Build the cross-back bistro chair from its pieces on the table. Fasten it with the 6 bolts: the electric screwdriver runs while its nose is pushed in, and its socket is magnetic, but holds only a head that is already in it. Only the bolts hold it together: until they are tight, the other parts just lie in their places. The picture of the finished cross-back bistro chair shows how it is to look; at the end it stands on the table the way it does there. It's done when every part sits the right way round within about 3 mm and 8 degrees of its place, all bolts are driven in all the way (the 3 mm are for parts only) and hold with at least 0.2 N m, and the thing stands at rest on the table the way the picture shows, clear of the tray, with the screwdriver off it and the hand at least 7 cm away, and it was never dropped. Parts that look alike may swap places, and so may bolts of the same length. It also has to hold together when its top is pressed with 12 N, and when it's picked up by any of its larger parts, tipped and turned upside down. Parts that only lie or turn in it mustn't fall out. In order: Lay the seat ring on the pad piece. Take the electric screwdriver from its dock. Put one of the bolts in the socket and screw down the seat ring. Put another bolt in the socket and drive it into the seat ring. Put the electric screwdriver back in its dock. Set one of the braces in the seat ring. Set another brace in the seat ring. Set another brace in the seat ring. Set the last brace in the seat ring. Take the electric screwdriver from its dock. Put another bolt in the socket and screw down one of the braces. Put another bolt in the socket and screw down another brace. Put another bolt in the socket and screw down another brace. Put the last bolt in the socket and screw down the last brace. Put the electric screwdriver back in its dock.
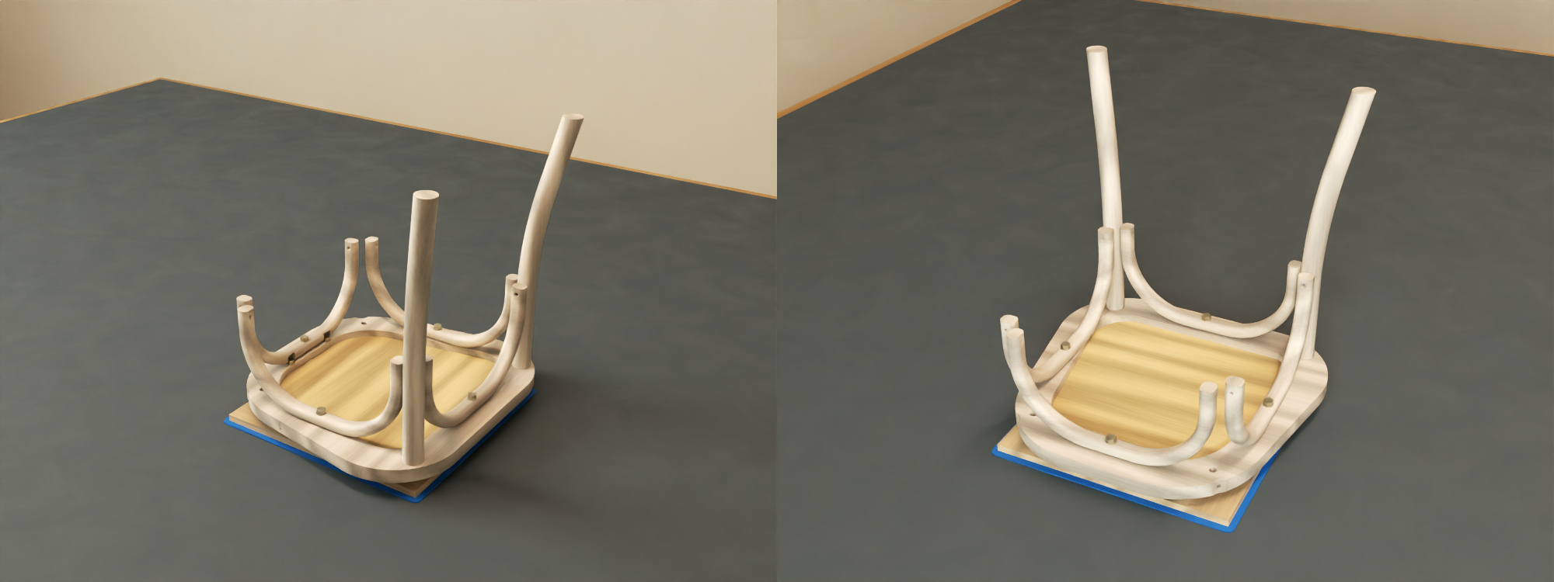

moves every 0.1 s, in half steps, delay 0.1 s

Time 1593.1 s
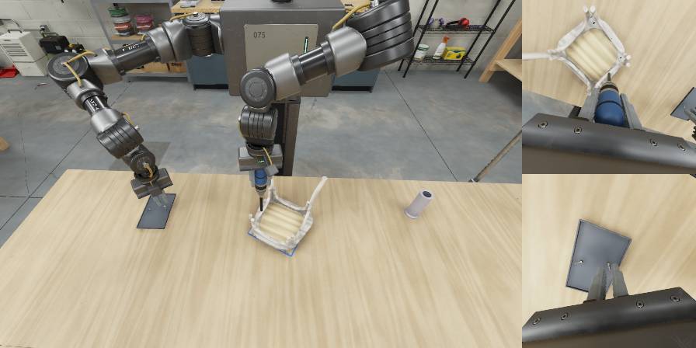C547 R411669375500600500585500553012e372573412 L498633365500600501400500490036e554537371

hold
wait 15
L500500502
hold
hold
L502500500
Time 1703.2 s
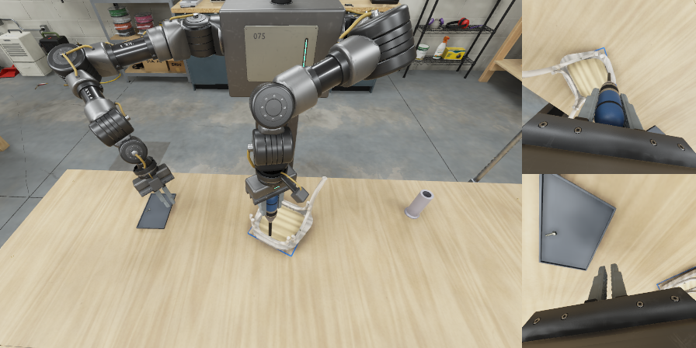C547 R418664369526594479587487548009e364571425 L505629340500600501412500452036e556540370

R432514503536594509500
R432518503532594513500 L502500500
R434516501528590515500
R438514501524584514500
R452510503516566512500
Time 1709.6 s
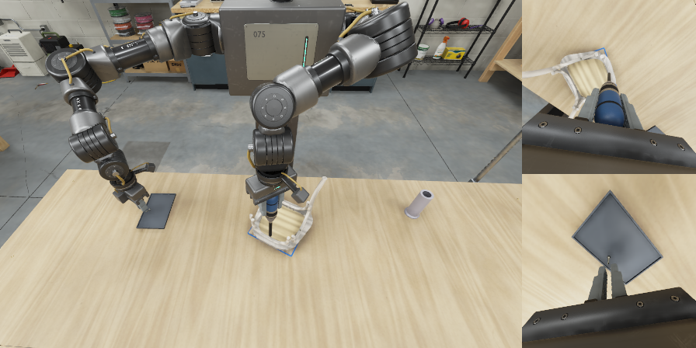C547 R395670369500600500584500445009e369572416 L505629340500600501412500452036e556539370

hold
hold
hold
hold
hold
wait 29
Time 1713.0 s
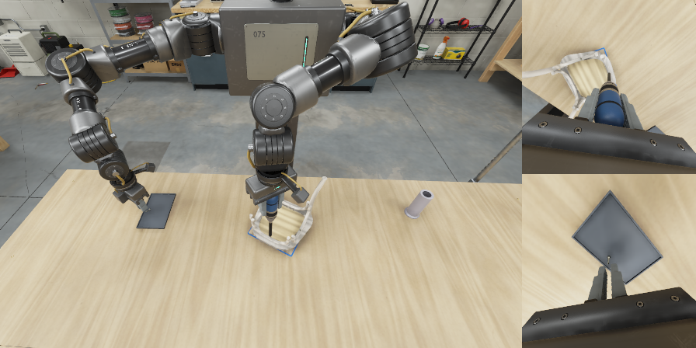C547 R395670369500600500584500445009e369572416 L505629340500600501412500452036e556539370

hold
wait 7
L500498502
L500500502
hold
L500502502
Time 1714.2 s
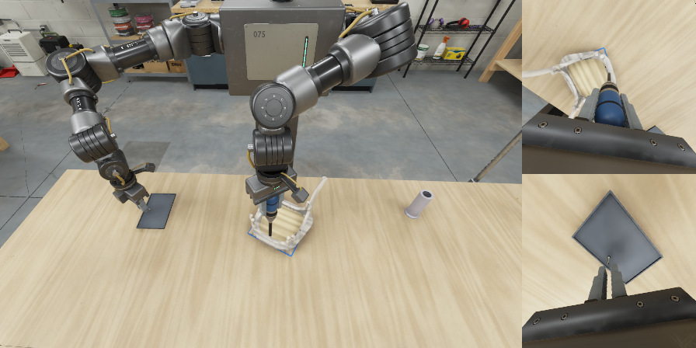C547 R395670369500600500584500445009e369572416 L505630340500600501412500452036e556539370

L500502502
L498504502
hold
L500502500
hold
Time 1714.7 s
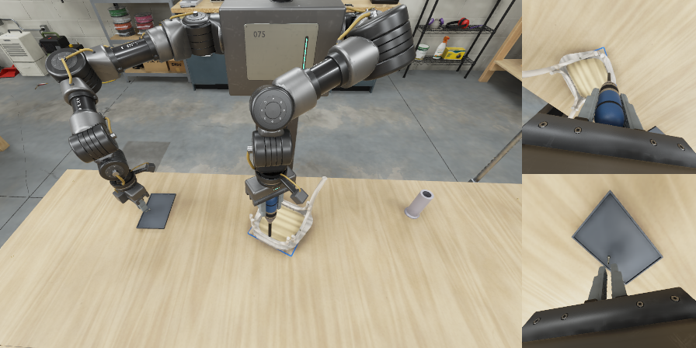C547 R395670369500600500584500445009e369572416 L505631340500600501412500452036e555540370

hold
hold
hold
hold
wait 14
L500500500
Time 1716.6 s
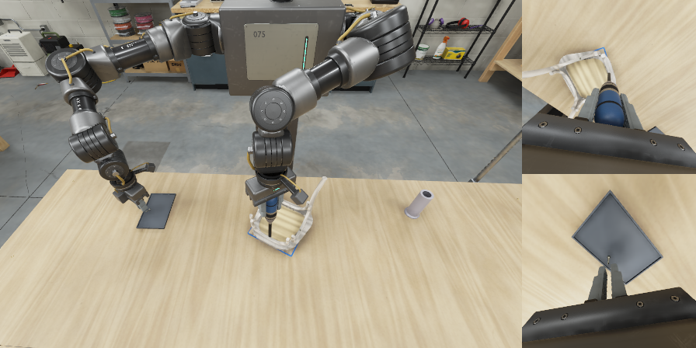C547 R395670369500600500584500445009e369572416 L505631340500600501412500452036e555540370

hold
L500504500
L502504502
L502504502
L502502500
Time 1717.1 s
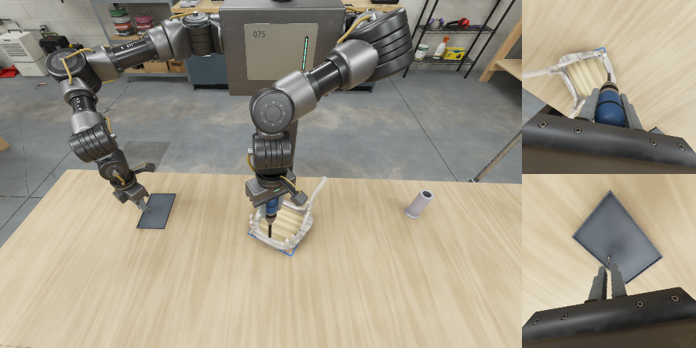C547 R395670369500600500584500445009e369572416 L505632340500600501412500452036e555541370

hold
L500500502
L500500502
hold
hold
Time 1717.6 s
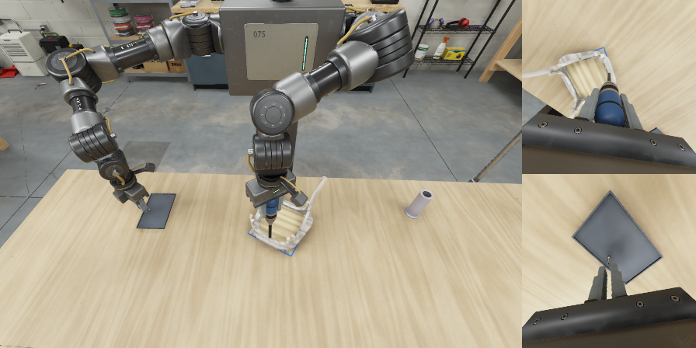C547 R395669369500600500584500445009e369572416 L505633340500600501412500452036e555542370

hold
hold
hold
hold
hold
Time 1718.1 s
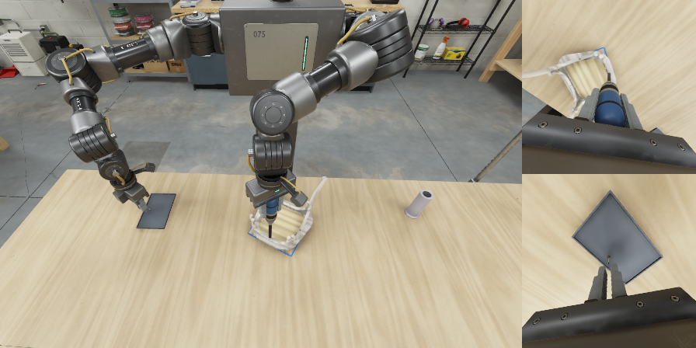C547 R395670369500600500584500445009e369572416 L505633340500600501412500452036e555542370

hold
hold
hold
hold
hold
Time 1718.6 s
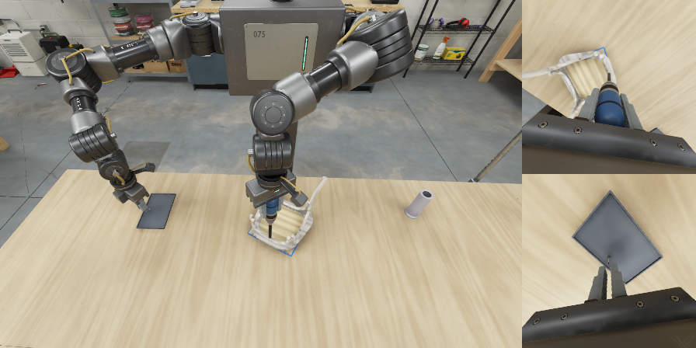C547 R395669369500600500584500445009e369572416 L505633340500600501412500452036e555542370

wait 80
R502500502500502500503
R506502506500508500500 L500500500
R510502512500512500500 L500502500
R516504518500518500500 L498504500
R516508518500520500500 L498508500
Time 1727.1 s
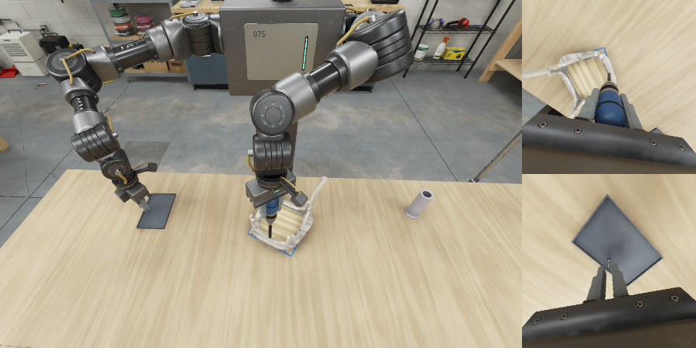C547 R397670371500600500580500439012e368572417 L505633340500600501413500452036e555542370

R512516514500514500500 L500510500
R508520506500508500500 L500512500
R504520502
R502518500 L502510500
R500516500
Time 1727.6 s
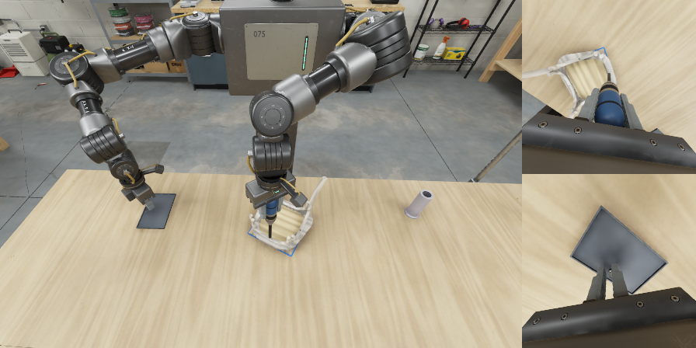C547 R398674373500600500575500434012e369575417 L505634340500600501413500452036e555542370

R502512500
R502508500 L500508502
R500506500
L500508500
hold
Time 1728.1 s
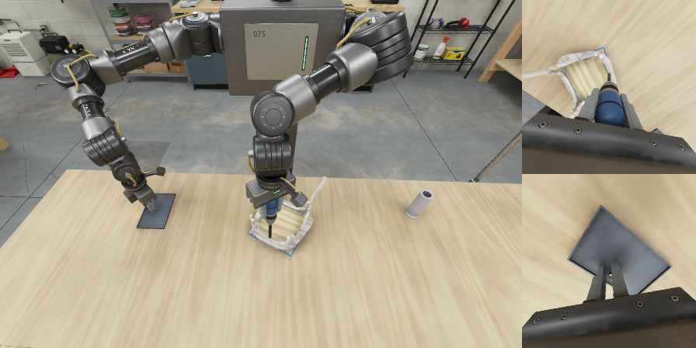C547 R399676374500600500575500434012e369576417 L505634340500600501413500452036e555542369

hold
R500500498500500500495
hold
L500510500
hold
